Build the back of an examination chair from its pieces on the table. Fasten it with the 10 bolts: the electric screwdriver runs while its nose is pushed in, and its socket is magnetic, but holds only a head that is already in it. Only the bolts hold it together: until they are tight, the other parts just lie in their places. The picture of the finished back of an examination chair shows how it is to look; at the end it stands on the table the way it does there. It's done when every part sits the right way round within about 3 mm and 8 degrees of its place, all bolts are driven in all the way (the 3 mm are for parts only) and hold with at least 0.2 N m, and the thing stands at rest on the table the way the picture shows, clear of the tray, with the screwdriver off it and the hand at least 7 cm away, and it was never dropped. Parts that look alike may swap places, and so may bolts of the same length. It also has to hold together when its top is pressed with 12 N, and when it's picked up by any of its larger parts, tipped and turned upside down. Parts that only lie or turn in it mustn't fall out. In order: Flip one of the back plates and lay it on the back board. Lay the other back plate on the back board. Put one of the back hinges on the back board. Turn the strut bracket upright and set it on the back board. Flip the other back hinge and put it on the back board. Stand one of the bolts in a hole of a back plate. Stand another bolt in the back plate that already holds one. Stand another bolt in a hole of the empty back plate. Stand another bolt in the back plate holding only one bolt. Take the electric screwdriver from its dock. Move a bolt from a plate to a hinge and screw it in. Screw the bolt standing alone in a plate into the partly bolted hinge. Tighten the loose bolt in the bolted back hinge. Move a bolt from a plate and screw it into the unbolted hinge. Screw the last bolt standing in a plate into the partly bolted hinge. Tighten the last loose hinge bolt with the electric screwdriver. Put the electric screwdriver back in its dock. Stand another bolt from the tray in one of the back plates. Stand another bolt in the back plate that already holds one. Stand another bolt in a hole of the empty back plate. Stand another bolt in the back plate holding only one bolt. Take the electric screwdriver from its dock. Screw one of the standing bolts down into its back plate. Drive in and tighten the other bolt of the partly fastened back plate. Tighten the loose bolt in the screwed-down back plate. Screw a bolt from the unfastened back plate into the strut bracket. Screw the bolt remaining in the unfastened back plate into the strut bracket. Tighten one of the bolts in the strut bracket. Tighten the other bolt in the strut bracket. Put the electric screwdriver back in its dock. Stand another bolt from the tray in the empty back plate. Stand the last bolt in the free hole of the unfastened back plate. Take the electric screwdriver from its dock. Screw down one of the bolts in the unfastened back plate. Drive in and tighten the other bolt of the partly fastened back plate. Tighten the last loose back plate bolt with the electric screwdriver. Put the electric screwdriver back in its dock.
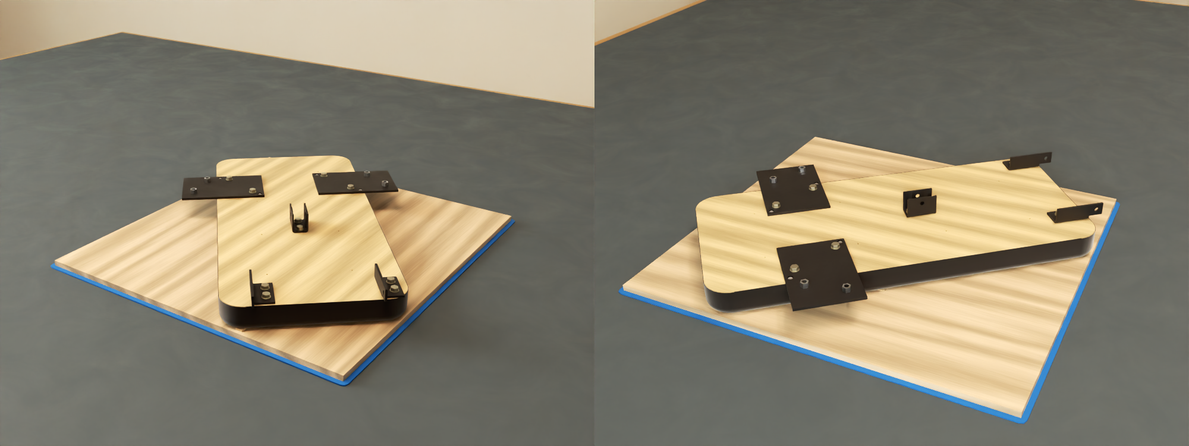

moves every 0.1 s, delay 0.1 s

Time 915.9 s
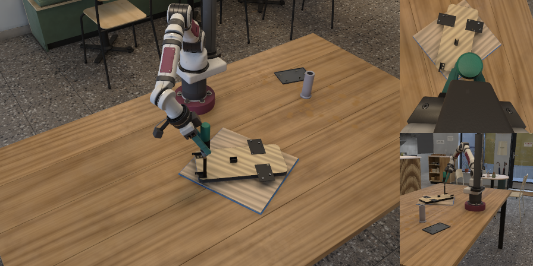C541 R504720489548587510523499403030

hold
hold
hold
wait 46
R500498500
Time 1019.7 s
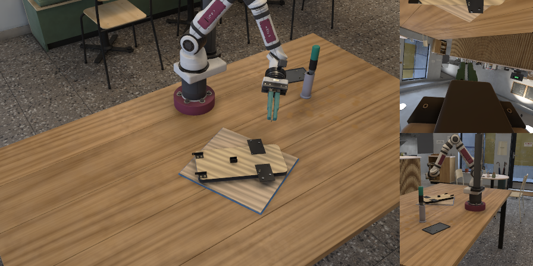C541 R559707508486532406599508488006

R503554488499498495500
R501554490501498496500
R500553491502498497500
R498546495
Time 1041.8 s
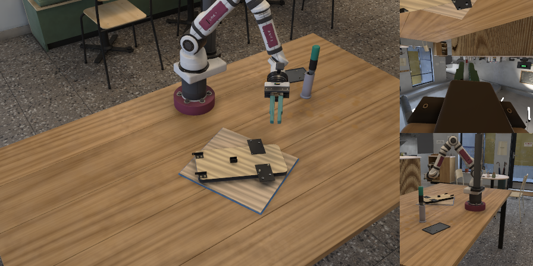C541 R561702507487529405598490484011

R493454517499506488500
R493460518500507485500
R495469517500507483500
R498478516500508483500
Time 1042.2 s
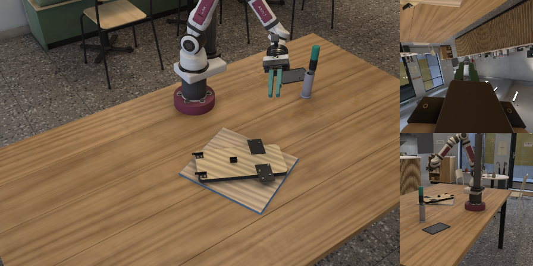C541 R558683514485531406593473476011

R502485515499509484500
R504489514499509484500
R505493513500508483500
R506496513500509483500
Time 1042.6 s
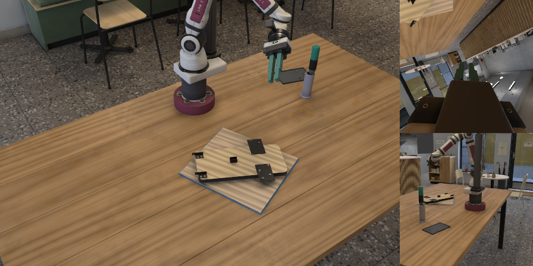C541 R557675521482535408580450466011

R506498513499509484500
R507500513499509484500
R508501513500509484500
R509502514500509484500
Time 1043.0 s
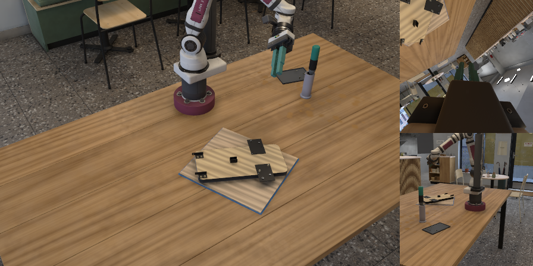C541 R560674527480539410560432457011

R510502514500509485500
R510502515500509485500
R509501515500510484500
R508501515501510484500
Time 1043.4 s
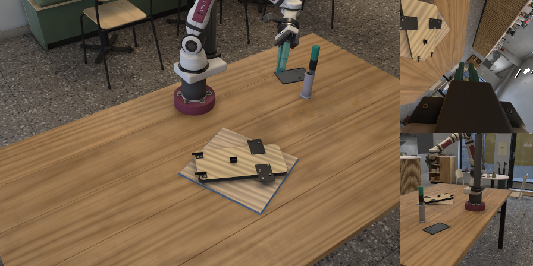C541 R564674534477544413535420451011

R509501515501510484500
R510501517501510485500
R510502518501510485500
R509502519501510485500
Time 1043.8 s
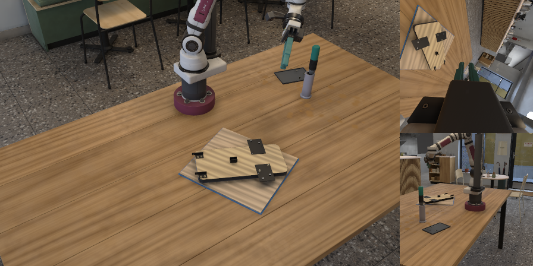C541 R567675540476549417511416447011

R509502519502510485500
R510502519502510485500
R510502520502510485500
R509502521502511485500
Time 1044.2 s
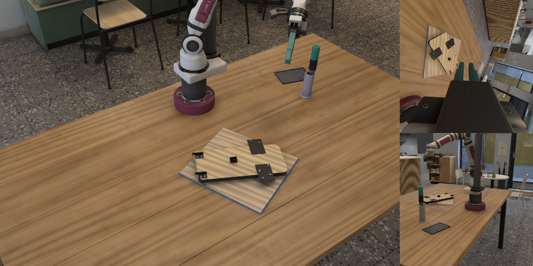C541 R571676550475557422479418446011

R509503521502511486500
R510504522503511486500
R510503523504511486500
R510502523504512486500
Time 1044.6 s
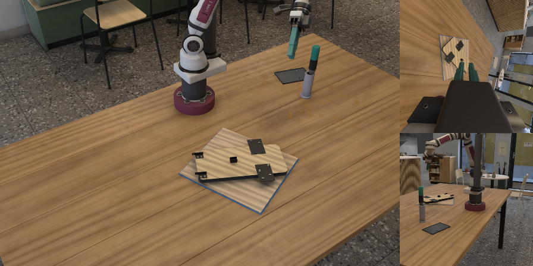C541 R575677559476565428453427450011

R511502524504512486500
R511501525504512487500
R510501526504512487500
R511502527504512487500
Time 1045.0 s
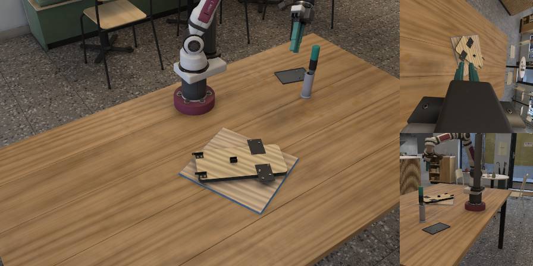C541 R579678569478572435433440456011

R512502527505512487500
R511502528506513488500
R510503530506513488500
R510503532506513488500
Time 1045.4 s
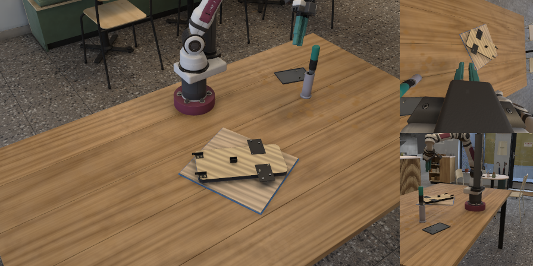C541 R585679583481581445414459469011

R509502532507513489500
R508503533507513490500
R508504533507514490500
R508505534508514490500
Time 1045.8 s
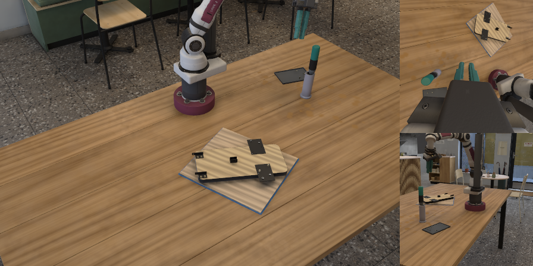C541 R589681597485588456404477485011

R510507535509514491500
R513511537509514492500
R515517539509514492500
R516524540508514493500
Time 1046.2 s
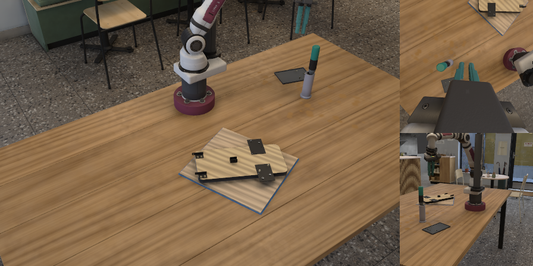C541 R593683611489594467401489502011

R518532538508512494500
R518539535507510495500
R518543529506508496500
R518546524505506497500
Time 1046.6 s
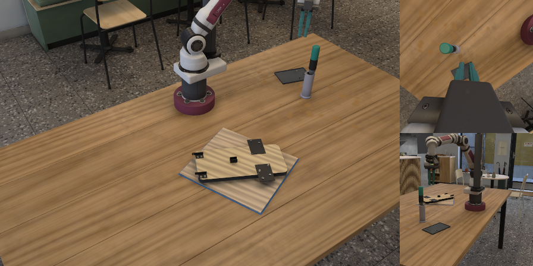C541 R601697630493598480403497523011

R517549520505506497500
R514551518505505497500
R510552519504504498500
R507551518504504498500
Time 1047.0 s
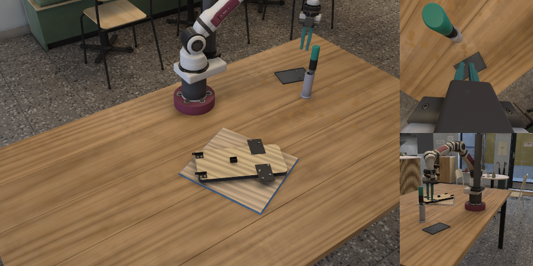C541 R608718639494599487405498532011

R505549514504504497500
R503545510503504498500
R502538507503503498500
R501530504503502498500
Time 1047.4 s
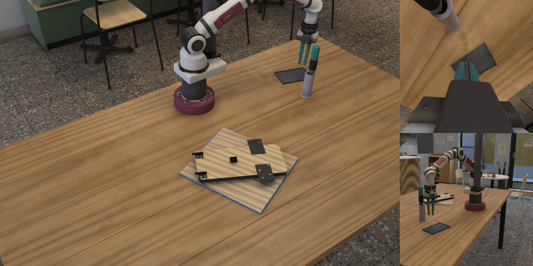C541 R610737645495599491407498538011

R500521502
R500513501
hold
hold
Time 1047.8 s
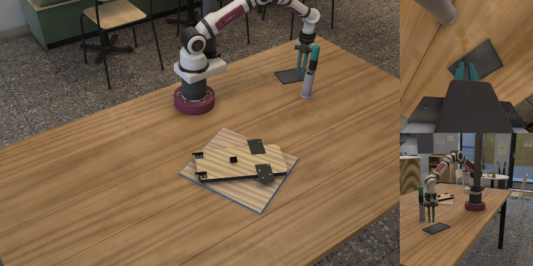C541 R610749647496600494409499540011

hold
R500500500500501500500
hold
R500500500500500500500
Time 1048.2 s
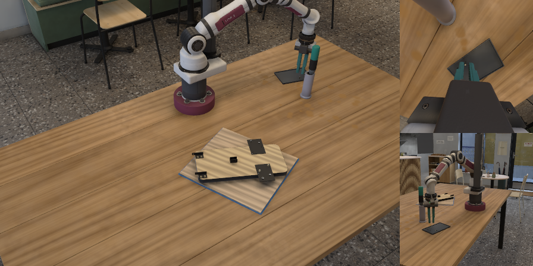C541 R610749647496600494409499541011

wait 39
R500501500
R502503502
R503505505
R504508507500501500500
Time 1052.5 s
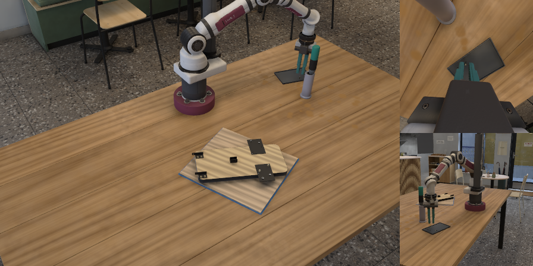C541 R611750648496600494409499541011

R504511507500502500500
R504512505
R503512502
R501509500
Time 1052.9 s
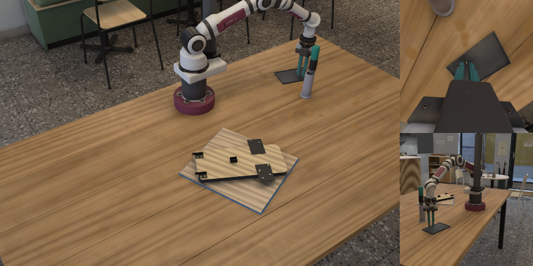C541 R612755650495600494410498543011

R500506500
hold
hold
hold
R500500500500500500489
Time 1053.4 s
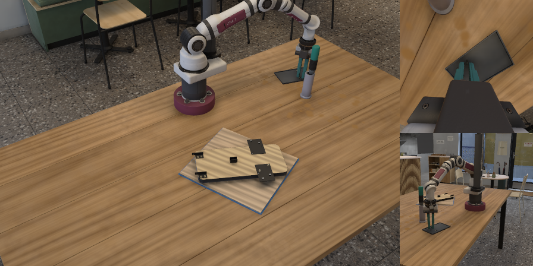C541 R613757650496600494409499542011

hold
hold
hold
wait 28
R500497500
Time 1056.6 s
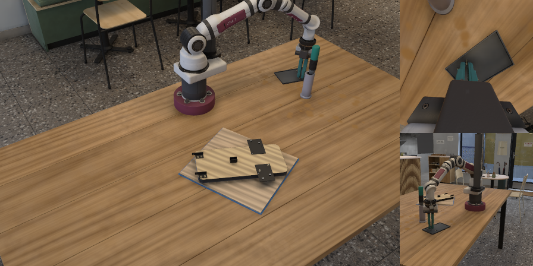C541 R613757650496600494409499542006

R500493499
R500488498
R499482497
R499471494499499501500
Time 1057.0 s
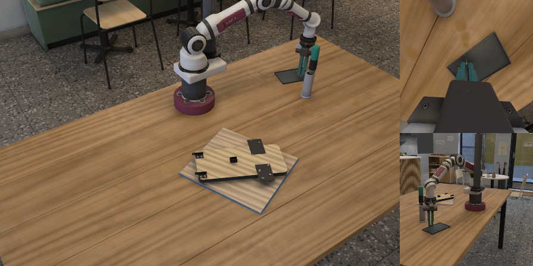C541 R613753650496600494410499543006

R500460491
R499453490499499502500
R498449489499500503500
R495447488499500503500
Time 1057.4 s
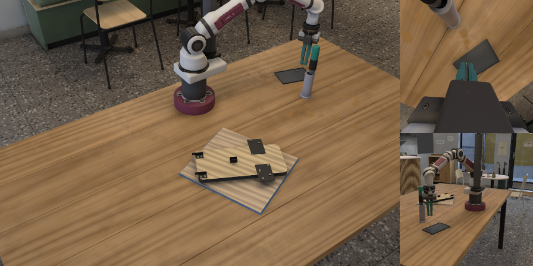C541 R612735646495600493409498541006

R490448487499500503500
R487450485499500504500
R486451481500501504500
R485454477501501505500
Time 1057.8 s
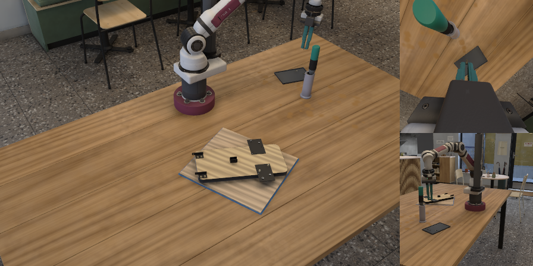C541 R608712640491599493409495541006

R483457474501501505500
R481461469502502506500
R479464463504502508500
R480472458505502510500
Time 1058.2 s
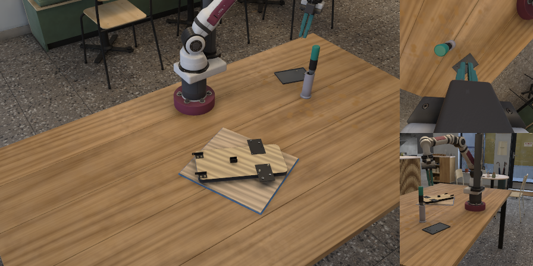C541 R601694627485599498411487543006

R481480455507502510500
R483489453509502510500
R483496452511502510500
R480499451512502508500
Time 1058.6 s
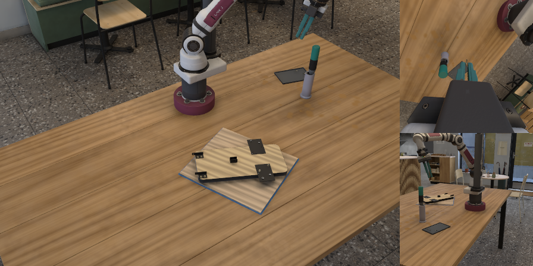C541 R594686610474596509414472543006

R477499451514503507500
R476498454516503505500
R475497458516503503500
R474497461516504500500
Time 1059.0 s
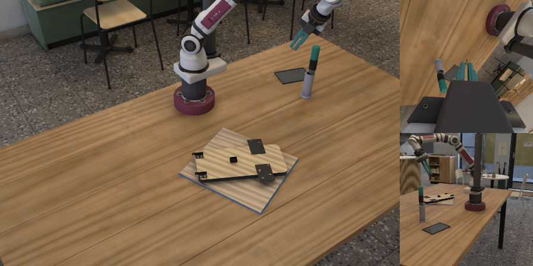C541 R585685589466589531419455539006

R474497465517505498500
R474498468517505496500
R474500469516505494500
R474500472515506492500
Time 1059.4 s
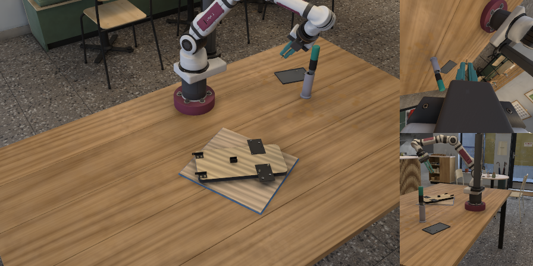C541 R573683573473579555420449532006

R474499475514506491500
R472498479513506490500
R470497482512507489500
R467495486511507488500
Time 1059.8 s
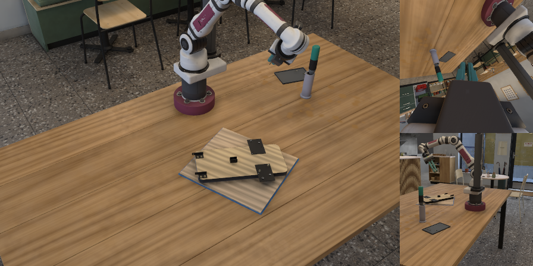C541 R560682561492566575416456530006

R463494490510507487500
R463495494508507486500
R465496496507508486500
R468499495506508486500
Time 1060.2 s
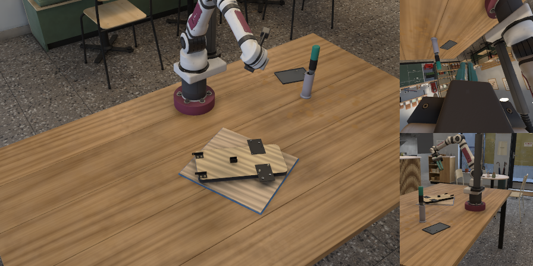C541 R546680557512555582412468535006

R473502493505508485500
R480511484503508485500
R488521473502508486500
R497530466501506489500
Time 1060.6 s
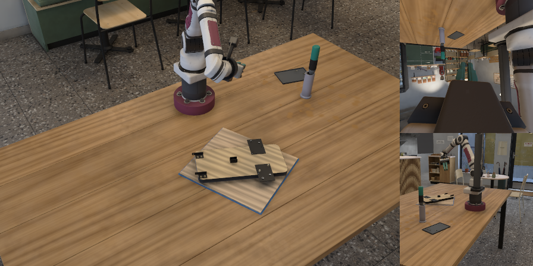C541 R533683552538542582412488546006

R503535463500505491500
R507539464499505494500
R509543467498504495500
R511545470498504496500
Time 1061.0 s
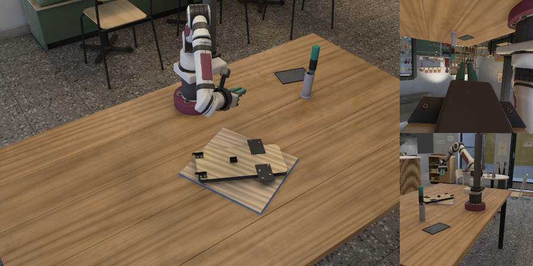C541 R535699536547536580414497552006

R513547473499504497500
R515550477499504498500
R516552480498504498500
R515552485
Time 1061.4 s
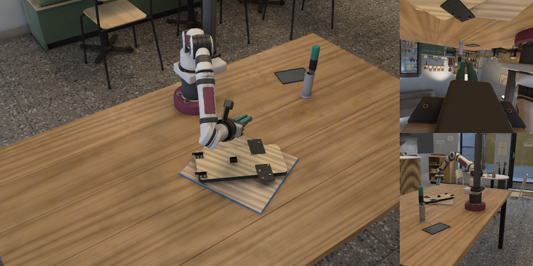C541 R539717527552533579416501554006

R512550489499503499500
R510543493
R508536497
R506527498499502500500
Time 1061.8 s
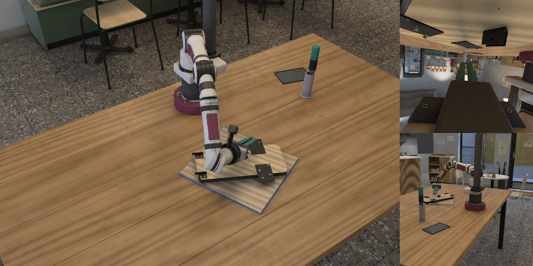C541 R545739522554533577418503557006

R503518498
R501510498499501500500
hold
hold
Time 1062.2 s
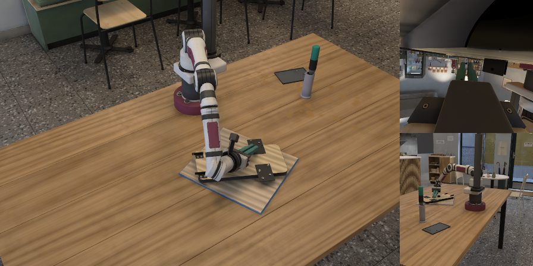C541 R546746521556533576419504558006

hold
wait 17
R499501499
R499502498
R500503498
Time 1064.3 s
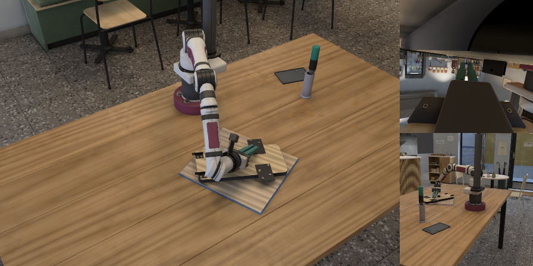C541 R546746521556533576419504558006

hold
R500501500
hold
hold
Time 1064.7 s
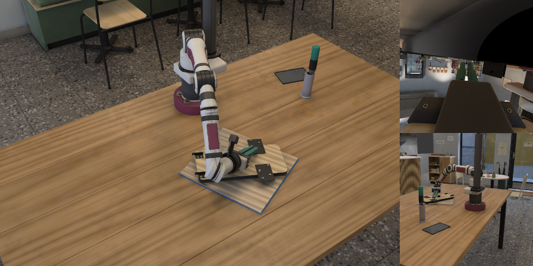C541 R546747520556533576419504558006

hold
hold
hold
hold
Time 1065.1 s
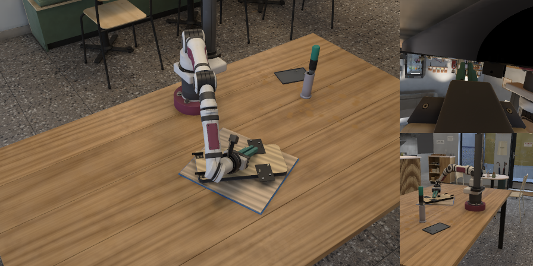C541 R546747520556533576419504558006

R500498499
R500496499
hold
R500500501
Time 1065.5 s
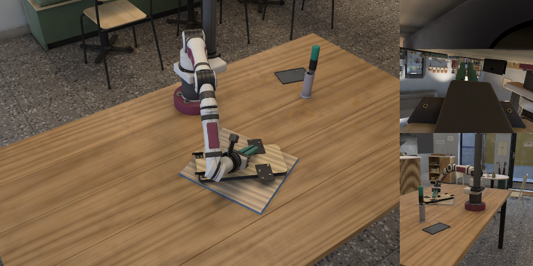C541 R546746520556533576419504558006

R499502501
R499502500
R500502499
R500502500
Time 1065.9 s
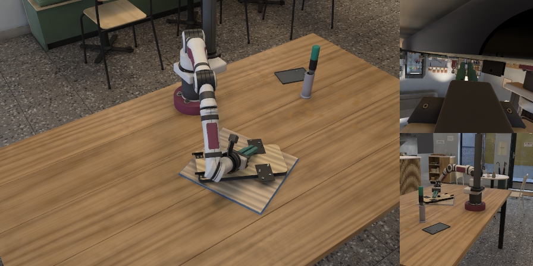C541 R546746520556533576419504558006

R500502500
hold
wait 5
R500501500
R500499500
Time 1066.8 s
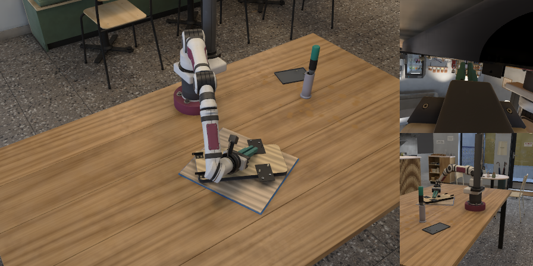C541 R546747520556533576419504558006

R500497499
R500497499
R500499500
R500501501
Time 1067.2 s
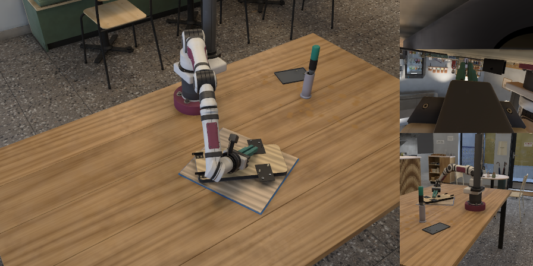C541 R546746520556533576419504558006

R499502500
R499502500
R500502500
hold
